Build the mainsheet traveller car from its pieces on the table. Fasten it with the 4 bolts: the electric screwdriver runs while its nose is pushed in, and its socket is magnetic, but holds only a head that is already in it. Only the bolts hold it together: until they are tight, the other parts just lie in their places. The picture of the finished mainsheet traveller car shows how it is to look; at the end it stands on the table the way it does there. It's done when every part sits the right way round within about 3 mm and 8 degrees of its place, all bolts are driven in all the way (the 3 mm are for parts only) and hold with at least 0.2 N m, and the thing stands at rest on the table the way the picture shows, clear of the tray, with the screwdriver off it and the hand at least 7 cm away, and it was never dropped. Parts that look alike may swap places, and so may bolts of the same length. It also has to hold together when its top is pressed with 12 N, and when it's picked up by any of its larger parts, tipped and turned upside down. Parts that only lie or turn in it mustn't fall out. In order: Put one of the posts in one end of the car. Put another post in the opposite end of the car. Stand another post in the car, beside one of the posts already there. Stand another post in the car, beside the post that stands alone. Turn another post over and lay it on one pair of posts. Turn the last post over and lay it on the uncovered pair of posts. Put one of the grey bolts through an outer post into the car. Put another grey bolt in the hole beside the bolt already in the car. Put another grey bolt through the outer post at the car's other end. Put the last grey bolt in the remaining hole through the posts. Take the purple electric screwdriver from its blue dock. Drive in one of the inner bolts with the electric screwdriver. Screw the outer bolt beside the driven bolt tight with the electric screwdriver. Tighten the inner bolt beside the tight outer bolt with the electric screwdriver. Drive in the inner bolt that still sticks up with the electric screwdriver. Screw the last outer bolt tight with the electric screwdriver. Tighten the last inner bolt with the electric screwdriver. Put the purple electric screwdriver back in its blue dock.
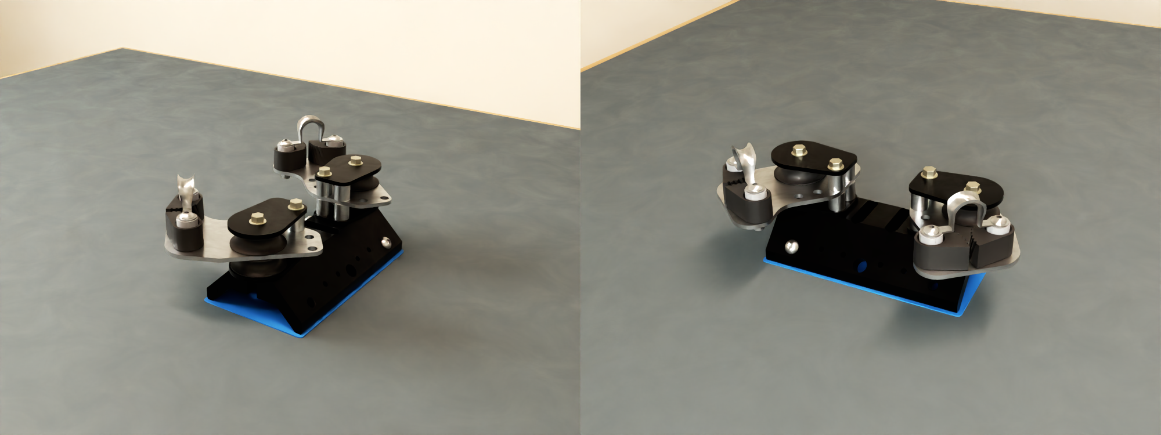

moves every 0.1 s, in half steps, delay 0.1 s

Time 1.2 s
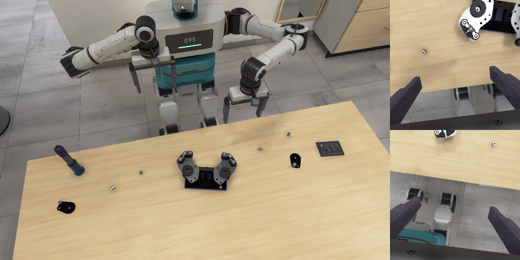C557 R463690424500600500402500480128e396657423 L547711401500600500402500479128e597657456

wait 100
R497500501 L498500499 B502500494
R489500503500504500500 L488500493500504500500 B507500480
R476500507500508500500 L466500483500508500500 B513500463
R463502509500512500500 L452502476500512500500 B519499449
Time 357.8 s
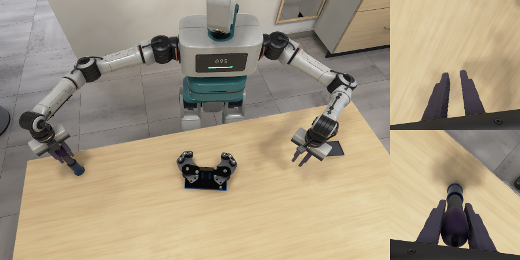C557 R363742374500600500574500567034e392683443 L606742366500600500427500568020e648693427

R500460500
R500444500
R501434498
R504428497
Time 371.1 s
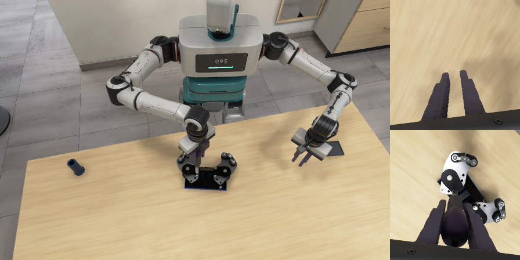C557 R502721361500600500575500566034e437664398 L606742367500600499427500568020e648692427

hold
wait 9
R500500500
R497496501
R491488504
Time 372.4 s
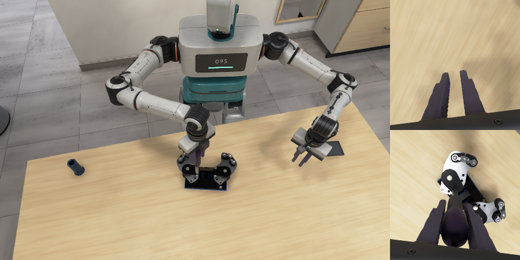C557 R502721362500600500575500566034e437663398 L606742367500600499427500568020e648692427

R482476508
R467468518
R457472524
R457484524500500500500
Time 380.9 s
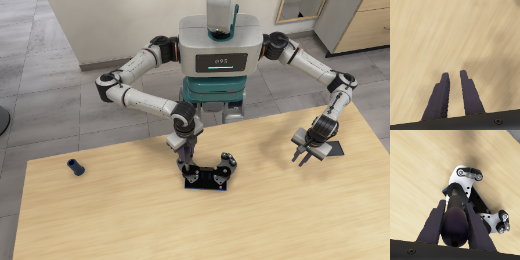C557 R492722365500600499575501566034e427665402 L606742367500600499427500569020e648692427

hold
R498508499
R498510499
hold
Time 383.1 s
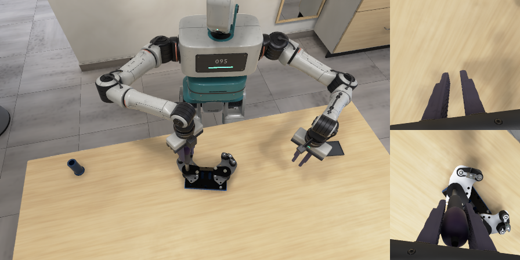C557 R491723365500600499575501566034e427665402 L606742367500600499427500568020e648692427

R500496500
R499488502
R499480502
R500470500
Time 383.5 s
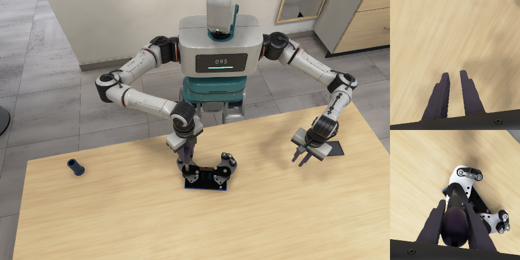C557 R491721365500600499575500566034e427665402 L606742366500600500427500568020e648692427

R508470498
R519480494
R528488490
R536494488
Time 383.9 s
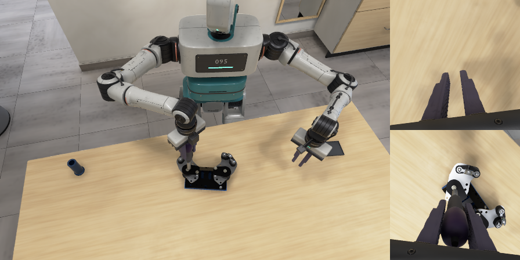C557 R494716364500600500575500566034e429663402 L606742366500600499427500568020e648692427

R535498490
R530502491
R519506494
R508508498
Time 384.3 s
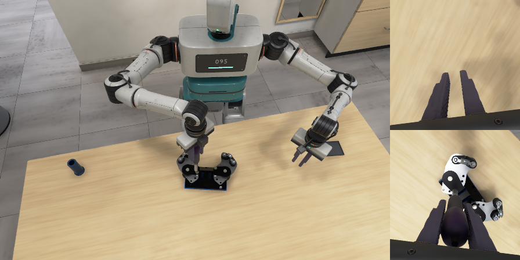C557 R501716362500600500575500567034e436662398 L606742366500600500427500568020e648692427

R503510499
R500510500e499498502
R500510500
R500508500
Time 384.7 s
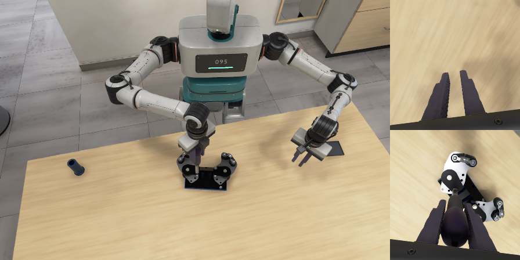C557 R502719362500600500575500566034e437662398 L606742367500600500427500569020e648692427

R500510500
R500508500
R500510500
R500510500
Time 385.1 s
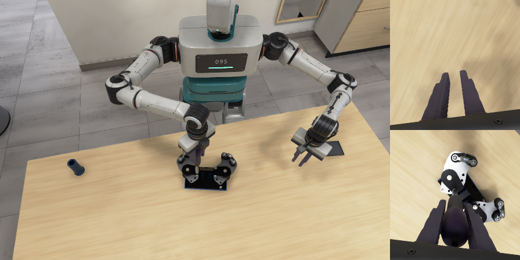C557 R502720362500600499575501566034e437663398 L606742367500600499427500568020e648692427

hold
R500508500
R500504500
hold
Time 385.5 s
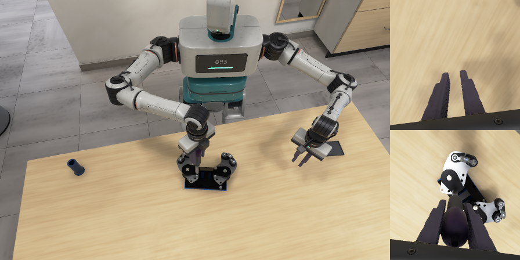C557 R502721362500600500575500566034e437663398 L606742367500600500427500569020e648692427

R500506500
hold
hold
R498506499
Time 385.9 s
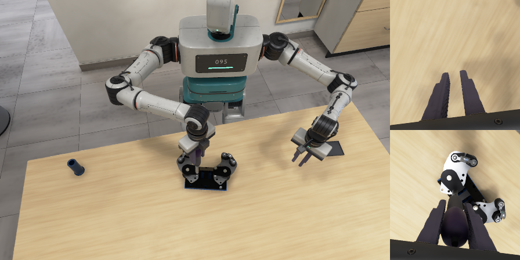C557 R502721362500600499575500566034e437664398 L606742367500600499427500569020e648692427

hold
hold
R500506500
hold
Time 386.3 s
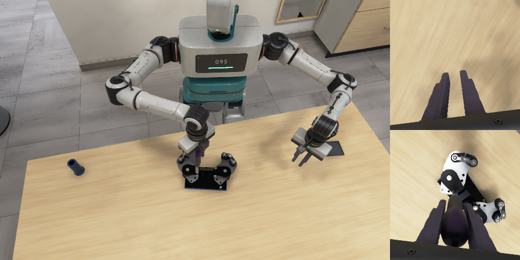C557 R502721362500600500575500566034e436664398 L606742367500600499427500569020e648692427

R500508500
hold
R500508500
R498510499
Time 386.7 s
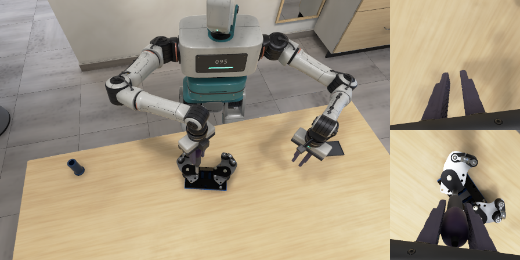C557 R502722362500600499575500566034e437664398 L606742367500600499427500569020e648692427

hold
hold
R500508500
hold
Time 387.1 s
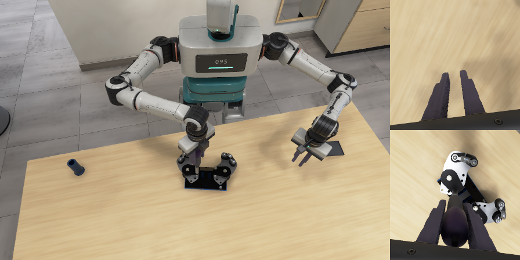C557 R502722362500600500575500566034e436664398 L606742367500600499427500568020e648692427

R500508500
R500510500
hold
hold
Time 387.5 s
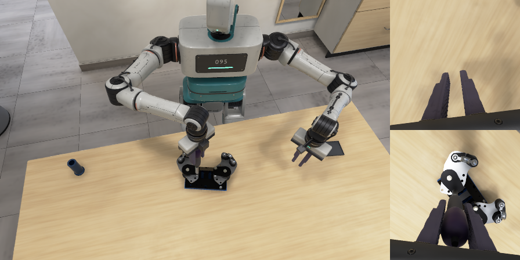C557 R502722362500600500575500567034e436664398 L606742367500600499427500568020e648692427

hold
R500510500
hold
hold
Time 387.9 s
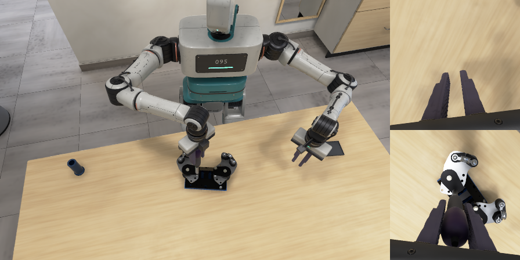C557 R502722362500600499575500566034e436664398 L606742367500600499427500568020e648692427

hold
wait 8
R500504500
R500498500
R505490503
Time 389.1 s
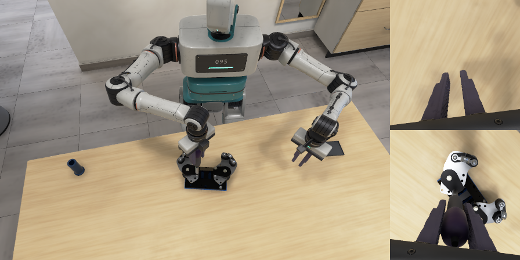C557 R502722362500600499575500566034e436664398 L606742367500600499427500568020e648692427

R514478508
R531468515
R555466524
R561478522
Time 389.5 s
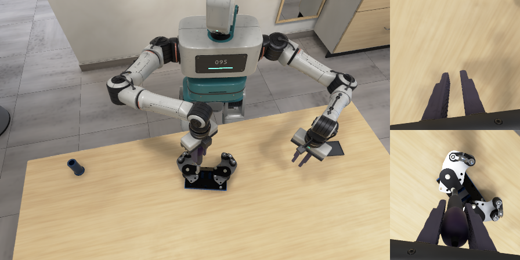C557 R505718363500600499575501567034e439662397 L606742366500600500427500569020e648692427

R559490521
R548496517499500497500
R528500511
R512500507
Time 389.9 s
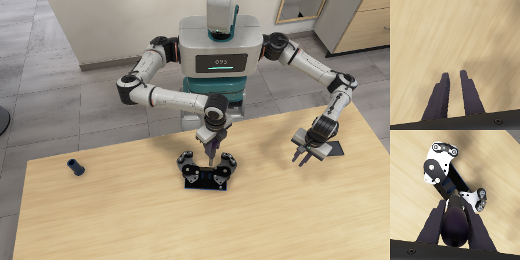C557 R517716368500600499575500566034e448660395 L607742366500600500427500568020e648692427

hold
hold
hold
hold
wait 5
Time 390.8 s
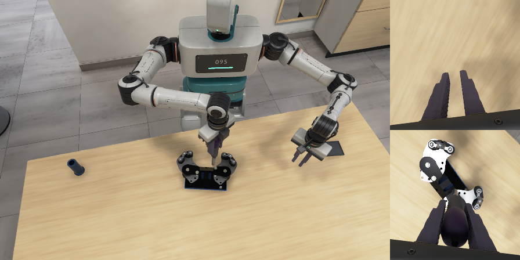C557 R519716368501600499575500566034e449660395 L606742366500600500427500568020e648692427

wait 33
R501498498
R502500496
R505500496501500503500
R509500491
R511500488
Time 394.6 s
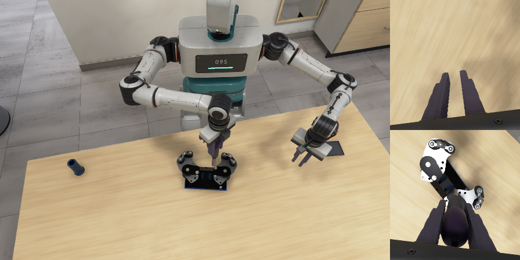C557 R520716368500600500575500566034e450660395 L606742366500600500427500568020e648692427

R509504489499500497500
R506506494
R504508497
R502510501
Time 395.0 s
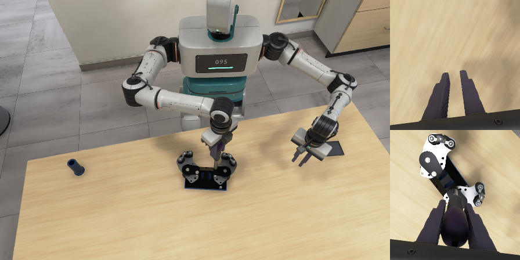C557 R521718366501600500575500566034e452661394 L606742366500600500427500569020e648692427

R499510502
R497510501
R500510500
R501510498
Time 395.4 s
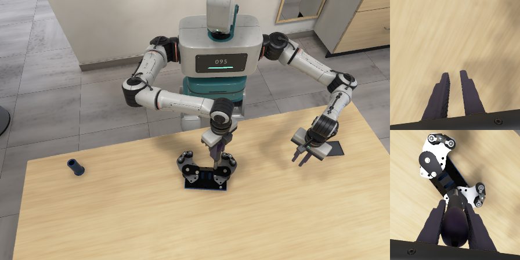C557 R521719366501600499575500566034e452661394 L606742367500600499427500569020e648692427

R500504500
hold
R500506500
R500508500
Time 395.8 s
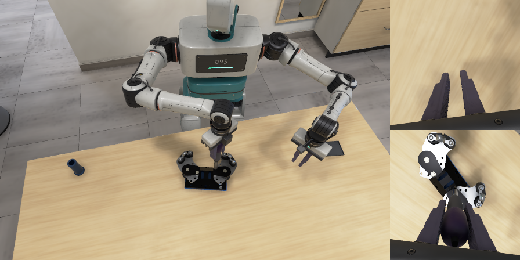C557 R521720366501600499575500566034e452662394 L606742367500600499427500569020e648692427

hold
hold
R500508500
hold
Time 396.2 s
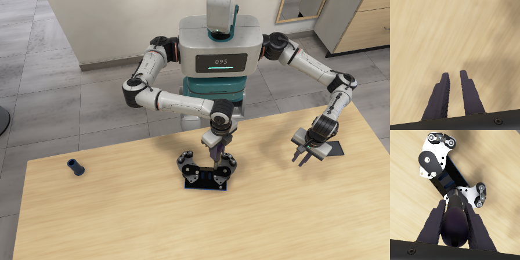C557 R521720366500600499575500566034e452662394 L606742367500600499427500568020e648692427

R502508501
R502508501
R502510501
hold
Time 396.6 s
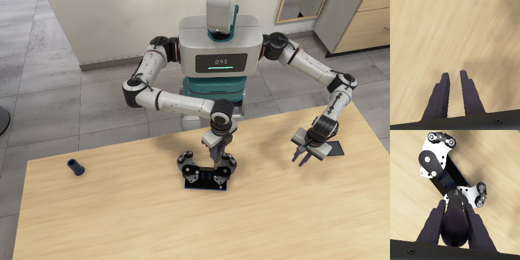C557 R521720365501600498575501566034e452662394 L606742367500600499427500568020e648692427

R501510503
R499510502
hold
hold
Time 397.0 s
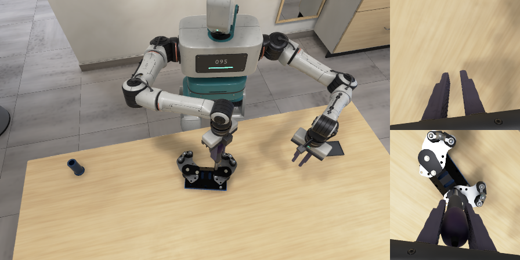C557 R522721365501600498575500566034e452662394 L606742367500600499427500568020e648692427

R499510502
hold
hold
hold
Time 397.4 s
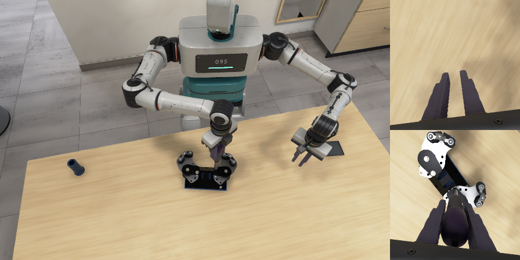C557 R522721365501600499575500566034e451662394 L606742367500600499427500569020e648692427

hold
hold
hold
hold
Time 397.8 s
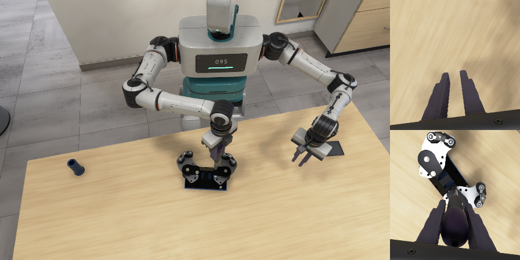C557 R522721365501600499575500566034e452662394 L606742367500600499427500569020e648692427

hold
hold
hold
hold
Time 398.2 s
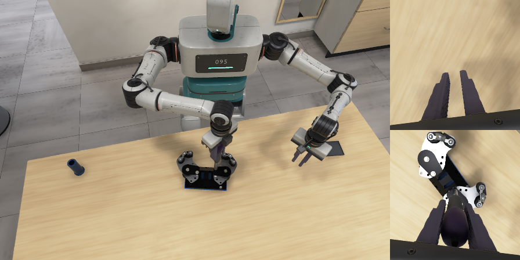C557 R522721365501600499575500566034e452663394 L606742367500600499427500568020e648692427

R499508502
hold
R499508502
hold
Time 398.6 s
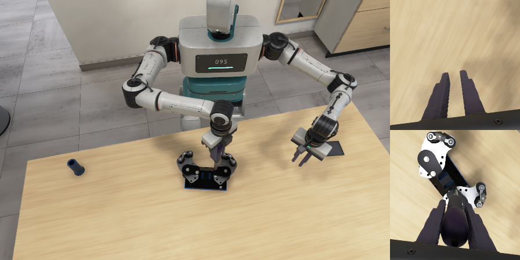C557 R521721366501600499575500566034e452663394 L606742367500600499427500569020e648692427

hold
hold
hold
hold
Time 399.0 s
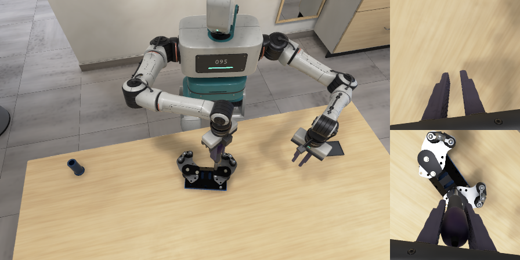C557 R522721366501600499575500566034e451663394 L606742367500600499427500568020e648692427

hold
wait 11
R500502500
R500496500
R506488501
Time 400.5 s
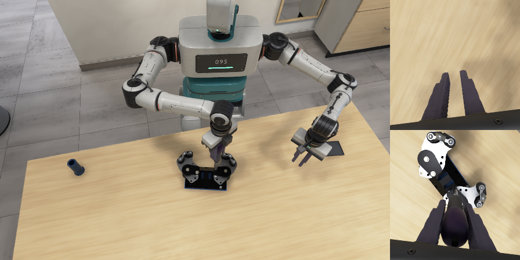C557 R522721365501600499575500566034e452663394 L606742367500600499427500568020e648692427

R517478502
R529470502
R535474499
R524486497
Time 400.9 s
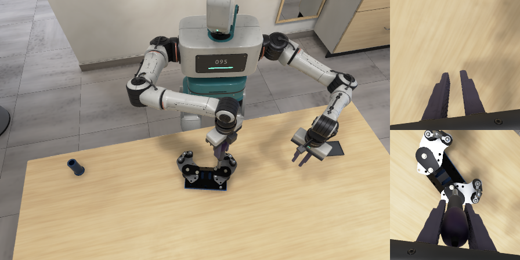C557 R526717366501600500575500566034e455661393 L606742367500600499427500568020e648692427

R516496500
R509500500
hold
hold
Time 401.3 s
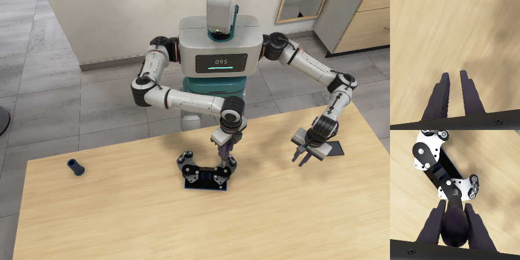C557 R529716365501600500575500566034e459660393 L606742366500600499427500569020e648692427

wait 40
R501498498499498502500
R504498497
R506498494
R509498489
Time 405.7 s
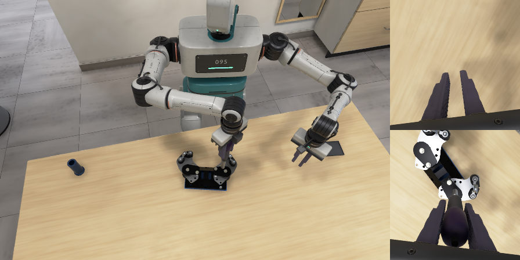C557 R529717365500600499574501567034e460660393 L606742366500600500427500568020e648692427

R509500487
R510504490
R507506492
R503508495
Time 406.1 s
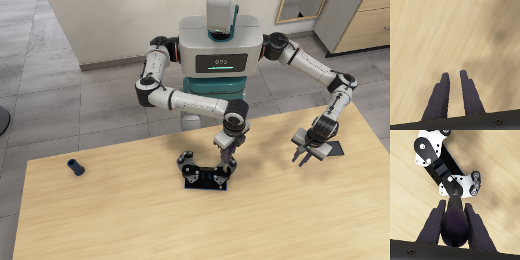C557 R531717363500600499574500567034e463660393 L606742366500600500427500568020e648692427

R501510498
R502510501
R500510500
R501510498
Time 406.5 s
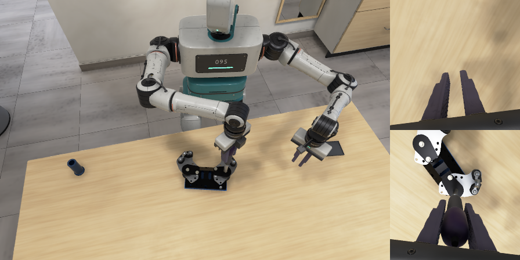C557 R532719362500600499574500567034e464661393 L606742367500600499427500569020e648692427

R499510497
hold
R501510498
hold
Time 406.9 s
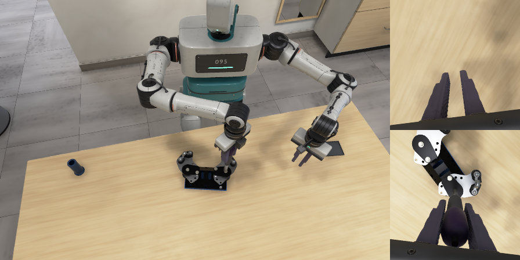C557 R532719362500600500574500567034e464662393 L606742367500600499427500569020e648692427

R500510500
hold
hold
hold
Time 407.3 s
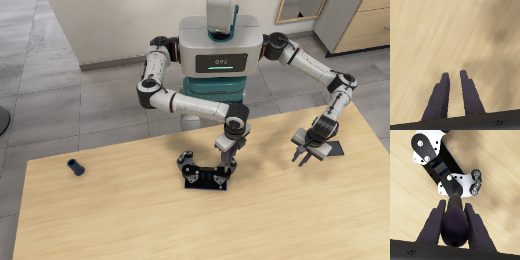C557 R532720362500600500574500567034e464662392 L606742367500600500427500568020e648692427

R499506497
R499508497
hold
R500508500
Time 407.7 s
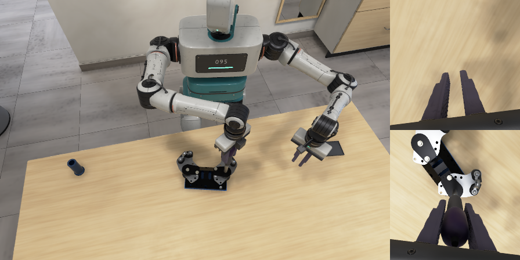C557 R532721362500600500574500567034e464662392 L606742367500600499427500568020e648692427

hold
hold
R498508499
hold
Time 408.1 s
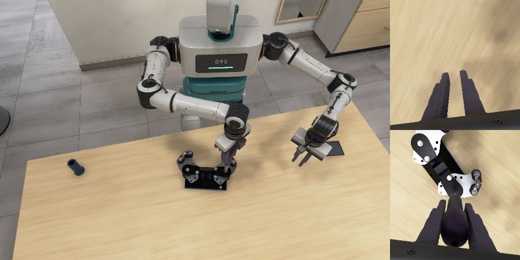C557 R532721362500600499574500567034e464662392 L606742367500600499427500568020e648692427

R498508499
hold
R498508499
hold
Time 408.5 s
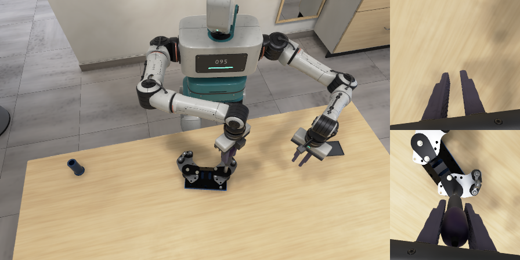C557 R532721362500600499574500567034e463662392 L606742367500600499427500568020e648692427

R499508497
R499508497
R498508499
R498508499
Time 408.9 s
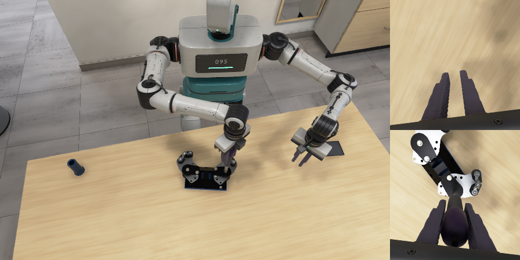C557 R532721362500600500574500567034e463663392 L606742367500600499427500568020e648692427

R498508499
R498510499
hold
hold
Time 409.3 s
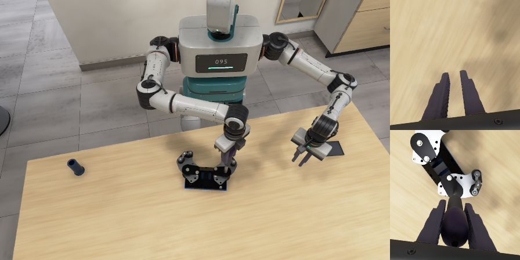C557 R532722362500600499574500567034e463663392 L606742367500600499427500569020e648692427

R498508499
R498510499
hold
hold
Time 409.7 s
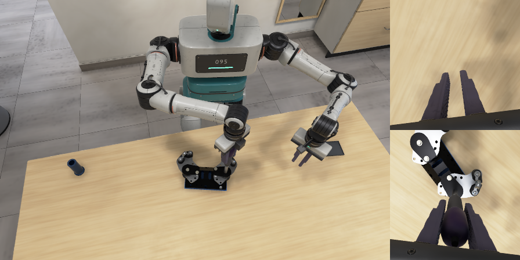C557 R532722362501600499574500567034e463663392 L606742367500600499427500568020e648692427

hold
hold
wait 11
R496504498
R496498498
